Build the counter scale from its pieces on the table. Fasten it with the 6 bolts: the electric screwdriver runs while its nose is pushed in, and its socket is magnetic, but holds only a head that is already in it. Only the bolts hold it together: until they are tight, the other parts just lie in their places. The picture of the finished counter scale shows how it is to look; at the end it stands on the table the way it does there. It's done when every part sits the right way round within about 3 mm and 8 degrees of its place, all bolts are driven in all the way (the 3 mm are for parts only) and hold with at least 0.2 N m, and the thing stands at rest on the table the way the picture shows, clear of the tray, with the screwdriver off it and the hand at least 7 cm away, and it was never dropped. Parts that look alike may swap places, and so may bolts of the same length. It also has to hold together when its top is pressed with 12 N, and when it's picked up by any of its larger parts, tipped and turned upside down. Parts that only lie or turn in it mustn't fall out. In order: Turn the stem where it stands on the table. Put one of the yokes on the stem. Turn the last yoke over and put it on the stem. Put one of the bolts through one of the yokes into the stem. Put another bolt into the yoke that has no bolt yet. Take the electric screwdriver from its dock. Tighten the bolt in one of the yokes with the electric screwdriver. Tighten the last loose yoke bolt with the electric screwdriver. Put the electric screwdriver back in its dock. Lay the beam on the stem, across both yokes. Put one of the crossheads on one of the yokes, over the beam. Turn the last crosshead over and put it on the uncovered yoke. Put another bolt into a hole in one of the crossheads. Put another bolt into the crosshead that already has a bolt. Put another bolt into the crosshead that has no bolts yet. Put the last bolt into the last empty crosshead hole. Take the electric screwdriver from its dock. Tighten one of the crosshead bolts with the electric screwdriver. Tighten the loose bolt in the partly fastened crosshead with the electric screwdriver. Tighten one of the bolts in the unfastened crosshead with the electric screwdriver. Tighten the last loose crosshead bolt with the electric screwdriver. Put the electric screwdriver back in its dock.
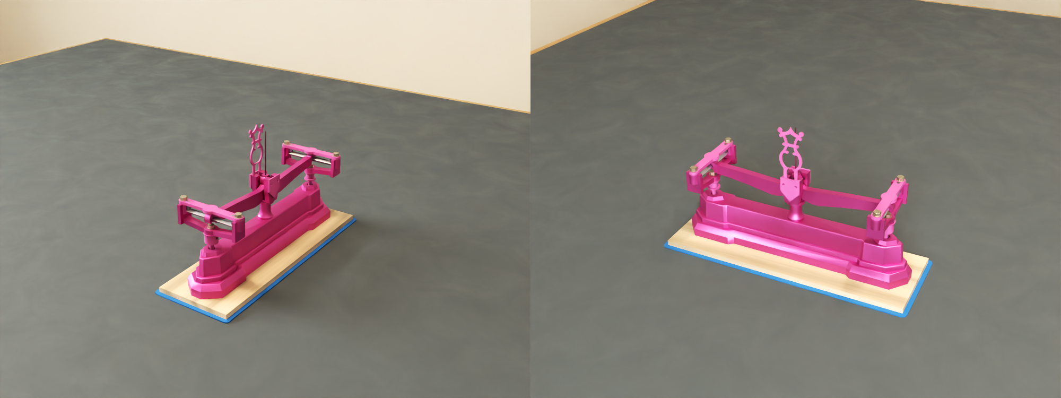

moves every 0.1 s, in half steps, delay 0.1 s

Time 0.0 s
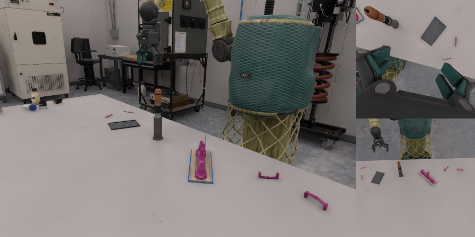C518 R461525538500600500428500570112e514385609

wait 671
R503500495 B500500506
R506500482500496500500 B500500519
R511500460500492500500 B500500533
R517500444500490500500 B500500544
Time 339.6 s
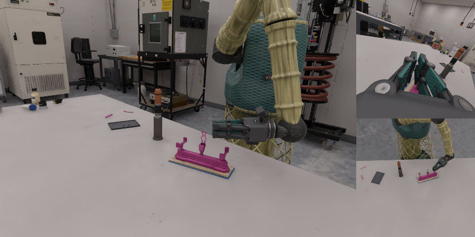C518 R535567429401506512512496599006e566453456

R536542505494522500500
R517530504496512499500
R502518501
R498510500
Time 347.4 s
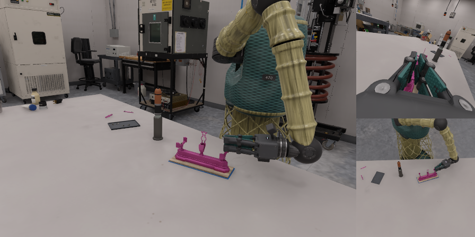C518 R542577430404506526526500597006e567463452

R500510502
R500508502500502498500
R500506500
R500502500500500500500
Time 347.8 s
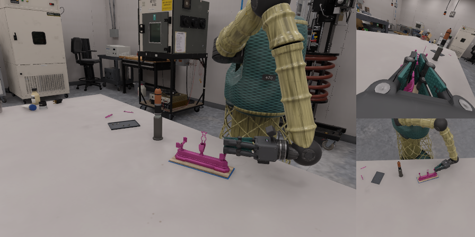C518 R542579430404507526526500596006e566464451

hold
hold
hold
hold
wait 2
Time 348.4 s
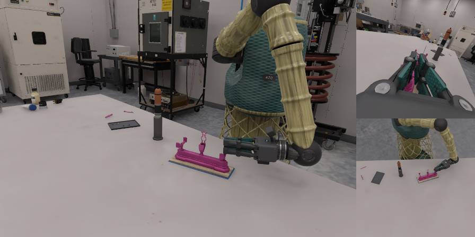C518 R542579430404507526526500597006e567464451

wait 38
R502500500
hold
hold
R500502500
hold
R502502500
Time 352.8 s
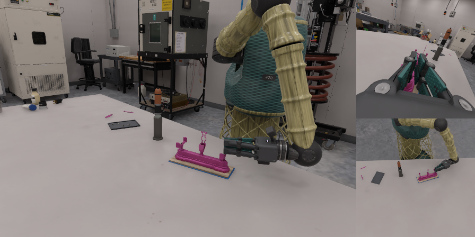C518 R542579430404507526526500597006e567465451

R502502500
hold
R500504500
hold
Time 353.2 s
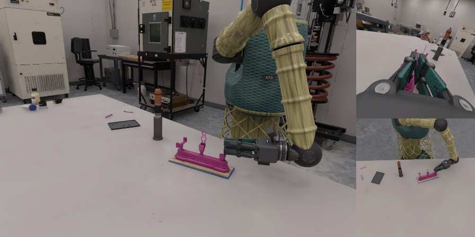C518 R542579430404506526526500597006e567465451

R500500500
hold
hold
hold
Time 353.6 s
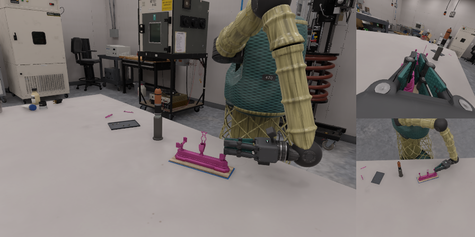C518 R542579430404507526526500597006e567465451

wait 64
R498498500
R499498502
R499498502
hold
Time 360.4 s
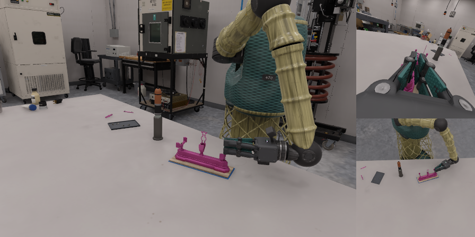C518 R542579430404507526526500597006e567465451

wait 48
R502500500
hold
R502502500
R500504500
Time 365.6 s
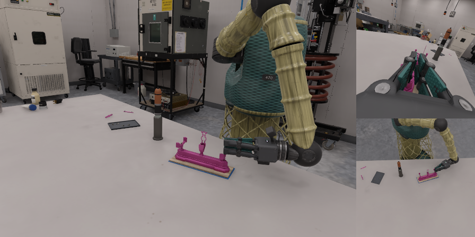C518 R542579430404507526526500597006e567465451

hold
R500500500
hold
hold
hold
